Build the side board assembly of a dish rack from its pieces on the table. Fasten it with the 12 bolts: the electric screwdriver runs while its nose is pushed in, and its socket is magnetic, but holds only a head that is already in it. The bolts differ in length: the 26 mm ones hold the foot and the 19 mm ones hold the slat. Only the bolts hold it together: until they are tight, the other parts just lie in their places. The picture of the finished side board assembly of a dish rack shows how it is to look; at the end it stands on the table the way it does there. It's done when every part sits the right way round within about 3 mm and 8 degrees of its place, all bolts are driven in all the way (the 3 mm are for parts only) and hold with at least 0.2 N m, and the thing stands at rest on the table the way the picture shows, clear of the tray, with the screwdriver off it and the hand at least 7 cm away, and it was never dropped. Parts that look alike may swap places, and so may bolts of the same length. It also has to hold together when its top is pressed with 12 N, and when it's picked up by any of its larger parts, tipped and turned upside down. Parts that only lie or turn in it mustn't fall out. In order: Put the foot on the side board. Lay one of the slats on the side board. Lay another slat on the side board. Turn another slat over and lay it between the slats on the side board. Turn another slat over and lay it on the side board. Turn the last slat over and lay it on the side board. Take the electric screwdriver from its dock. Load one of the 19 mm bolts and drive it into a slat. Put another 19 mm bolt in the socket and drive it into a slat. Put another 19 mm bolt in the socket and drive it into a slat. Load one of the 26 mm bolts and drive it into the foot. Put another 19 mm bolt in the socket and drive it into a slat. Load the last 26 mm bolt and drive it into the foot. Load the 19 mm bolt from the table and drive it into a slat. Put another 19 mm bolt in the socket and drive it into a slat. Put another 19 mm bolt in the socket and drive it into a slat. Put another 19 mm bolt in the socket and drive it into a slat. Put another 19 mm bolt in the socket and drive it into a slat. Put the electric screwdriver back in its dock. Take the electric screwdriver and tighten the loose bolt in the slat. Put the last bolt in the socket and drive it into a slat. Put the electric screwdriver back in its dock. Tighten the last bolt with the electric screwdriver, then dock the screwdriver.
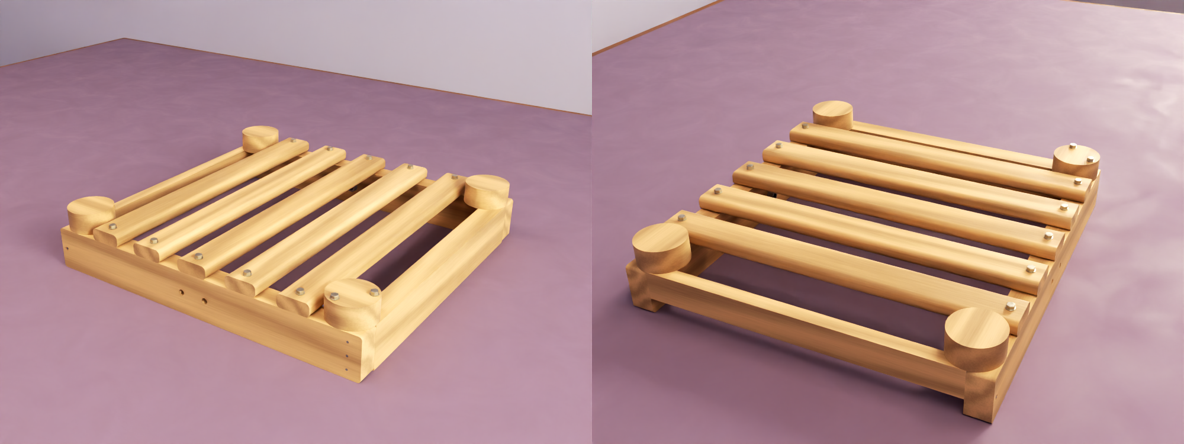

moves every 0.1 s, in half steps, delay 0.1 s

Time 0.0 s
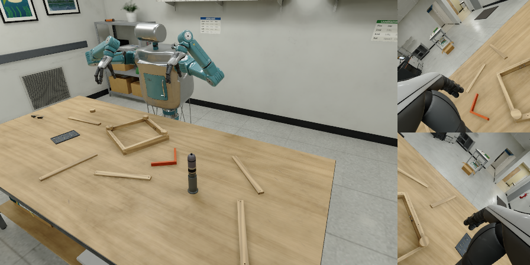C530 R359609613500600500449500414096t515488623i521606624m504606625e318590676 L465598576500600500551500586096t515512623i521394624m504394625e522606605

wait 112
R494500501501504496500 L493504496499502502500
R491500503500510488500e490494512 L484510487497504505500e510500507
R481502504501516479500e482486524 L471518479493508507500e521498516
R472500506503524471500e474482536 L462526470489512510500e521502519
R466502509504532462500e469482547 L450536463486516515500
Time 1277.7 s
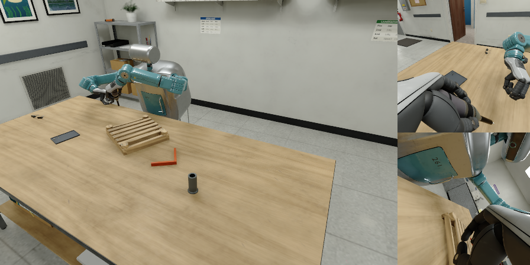C530 R342662638532586459593463496000t517537606i519557608m506544573e288645722 L372631599494584555594486532025t518473623i524433624m505433623e466611587

R438502452520552487500 L526490412474484485500
R438514452520552487500 L520506411474484485500
R436512448519552489500 L518506407474484488500
R438508452519554489500 L524502413474484488500
R439508451519554489500 L526504412474484488500i497517495
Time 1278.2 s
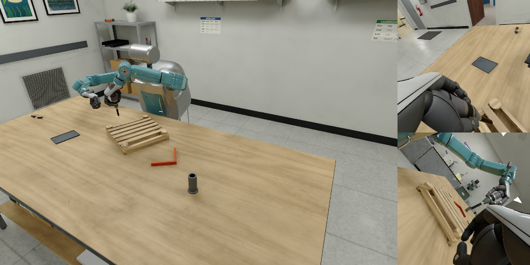C530 R325664625525590463574458447000t517537606i518557608m506543574e288642722 L378632573499594534585483549025t518473623i524433624m505433623e465606588

R436514448517554489500e499484487 L523514410473484490500e495490504
R436514448515554491500 L521520416475484491500
R437510449515556491500 L519522427477486492500
R437514449515556491500 L514528438480488494500
R439518451513556492500 L512530448484490495500
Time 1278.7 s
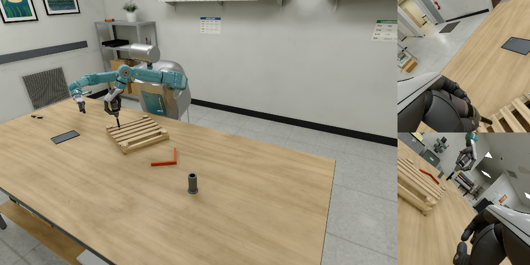C530 R308667612518593468533464413000t517537606i518557608m506543574e288639718 L385635550505599513576488564025t518473623i523433625m505433623e464605589

R441520452512556493500 L510526463488492497500
R441520454512556493500 L505524477
R441522452510556495500 L503522488496498499500
R440520449510558495500 L501516496
R440518449510558495500e513492437 L500508500
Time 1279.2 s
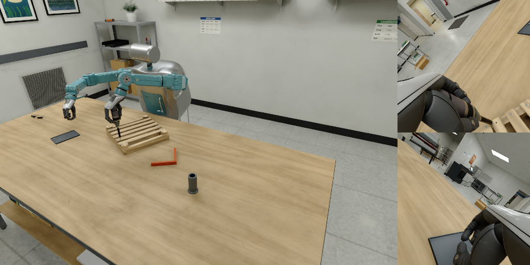C530 R291672599510595472483474405000t517537606i518557608m506543574e289637708 L387643541507600505571492570025t518473623i523433625m505433623e464608588

R441518452508558495500 Le500498500
R444524454507554497500 Li498517494
R453530459506548499500 Lt501468486
R461538468506540499500
R473538475504528501500
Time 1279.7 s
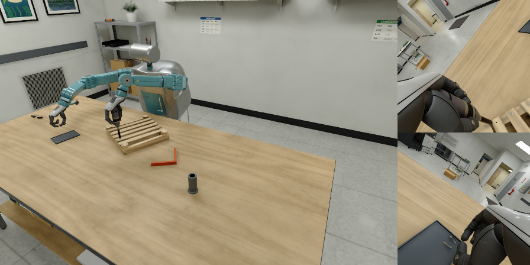C530 R276678587503597476438483423000t517537606i518557608m506543574e294637690 L387644541507600504571492570025t518473623i523433624m505433623e465608588

R484530485503516499500 L499498502
R493524493
R498516499
R502508501
hold
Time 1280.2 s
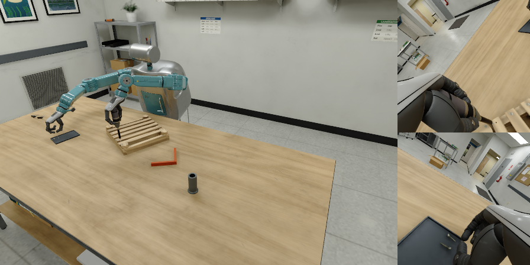C530 R271685583501598478428485432000t517537606i518557608m506543574e298640683 L387645541507600504571492570025t518473623i523433624m505433623e464608588

R500500500
hold
hold
Lt500468486
hold
hold
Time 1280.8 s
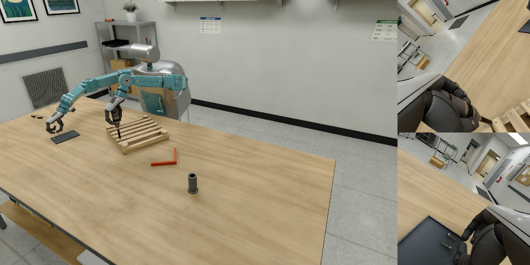C530 R271686583500597478428485432000t517537606i518557608m506543574e298640683 L387645541507600504571492570025t518473623i523433624m505433623e464608588

hold
Lm501514494
hold
hold
hold
hold
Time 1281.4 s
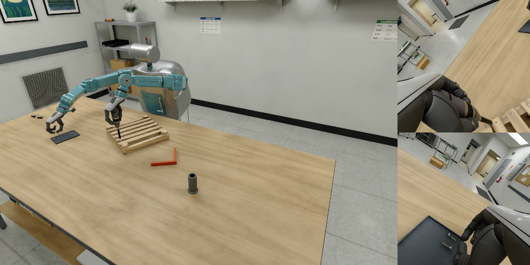C530 R271686583500597478428485432000t517537606i518557608m506543574e298640683 L387645541507600504571492570025t517473623i523433624m505433623e464608588

hold
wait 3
Lt502468486
hold
hold
hold
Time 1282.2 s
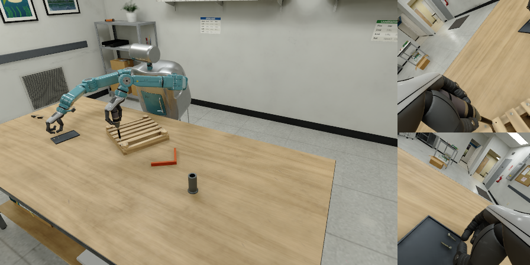C530 R271686583500597478428485432000t517537606i518557608m506543574e298640683 L387645541507600504571492570025t518473623i523433624m505433623e464608588

hold
hold
hold
hold
hold
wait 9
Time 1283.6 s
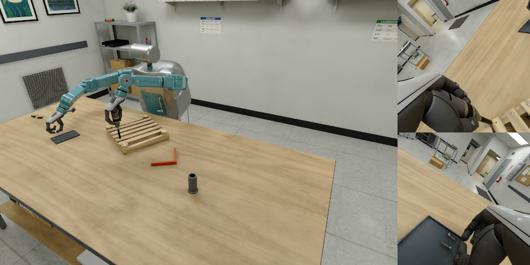C530 R271686583500597478428485432000t517537606i518557608m506543574e298640683 L387645541507600504571492570025t518473623i523433624m505433623e464608588

hold
hold
hold
hold
hold
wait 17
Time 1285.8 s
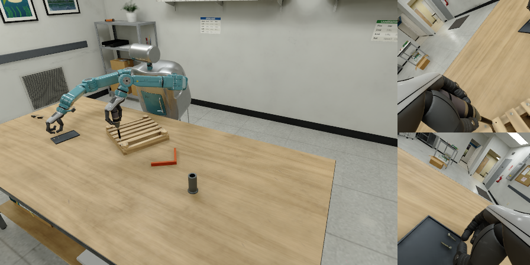C530 R271686583500597478428485432000t517537606i518557608m506543574e298640683 L387645541507600504571492570025t518473623i523433624m505433623e464608588

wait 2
L499500502
L494504506
L493508507
L497508505
L500508500
L501506498
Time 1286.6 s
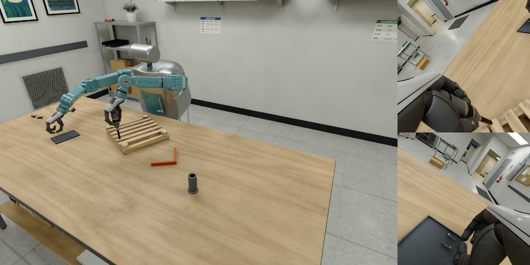C530 R271686583500598478428485432000t517537606i518557608m506543574e298640683 L386646542507600504571492570025t518473623i523433624m505433623e464609587

L498504499t502468486
L498502499
L498502499
L501502498
L500502500
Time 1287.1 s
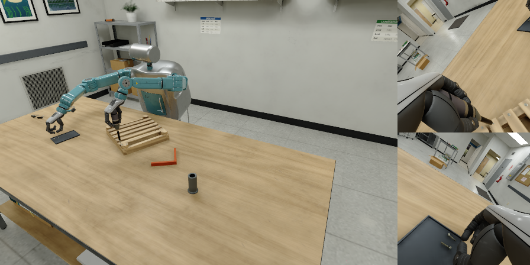C530 R271686583500597478428485432000t517537606i518557608m506543574e298640683 L386648541507600504571492570025t518473623i523433624m505433623e464610587

Lm501514495
hold
hold
hold
hold
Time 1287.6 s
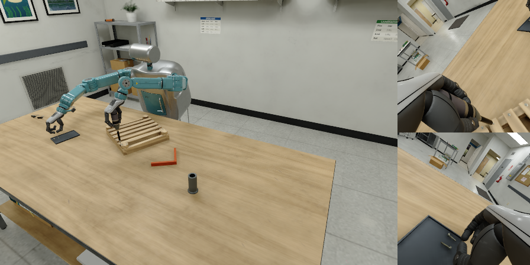C530 R271686583500597478428485432000t517537606i518557608m506543574e298640683 L386648541507600504571492570025t518473623i523433624m506433624e464610587

hold
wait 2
L500498500502498501500t502468486
L502494501502494501500
hold
L500494500
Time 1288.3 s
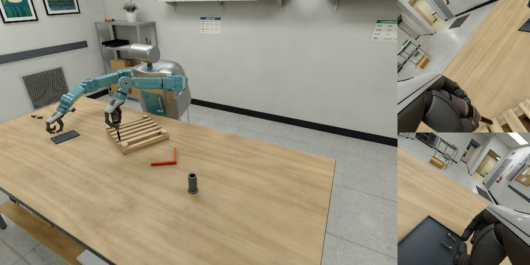C530 R271686583500598478428485432000t517537606i518557608m506543574e298640683 L386648542507600505570492571025t518473623i523433624m506433624e464610587

hold
L498498499
L498502499t503468486
hold
L500502500
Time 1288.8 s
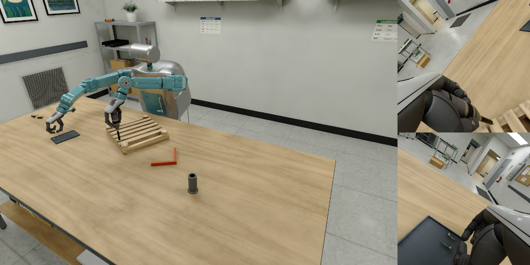C530 R271686583500597478428485432000t517537606i518557608m506543574e298640683 L385648541506600505570492571025t518473623i523433624m506433624e464610587

L501504498
hold
hold
hold
hold
